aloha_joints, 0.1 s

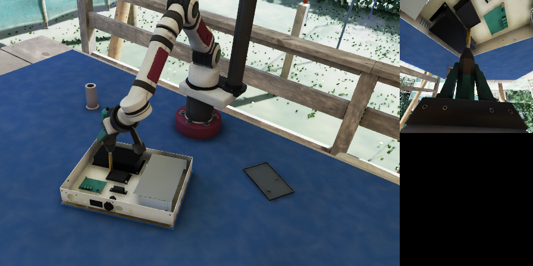R joints -11 42 91 -62 88 112, 390 -65 144, -21 -62 -76, 95 -32 0, 34. Camera 969 546 768, -71 -39 -58, -54 84 9
[-0.188, 0.726, 1.585, -1.076, 1.539, 1.961, 0.42]

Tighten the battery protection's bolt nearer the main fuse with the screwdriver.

[-0.188, 0.731, 1.579, -1.080, 1.552, 1.950, 0.00]
